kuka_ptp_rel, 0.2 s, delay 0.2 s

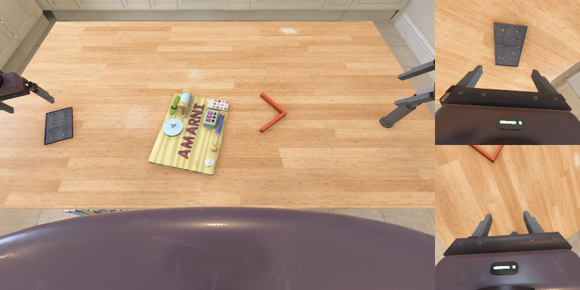R joints 93 86 -83 82 -78 18 13, 497 -502 228, 37 30 -88, 92 -28 28, 70. L joints 98 72 -107 64 -68 3 103, 525 597 134, 23 8 -97, -34 94 0, 110. Torso joints 692. Base. Head 0 62. Camera 119 0 623, 47 0 -88, 0 -100 0

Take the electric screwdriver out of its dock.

R: PTP_REL {A1 -1.53, A2 1.54, A3 0.52, A4 -1.77, A5 3.52, A6 -2.07, A7 12.96}
R: GRIP(66.7)
L: GRIP(110.0)
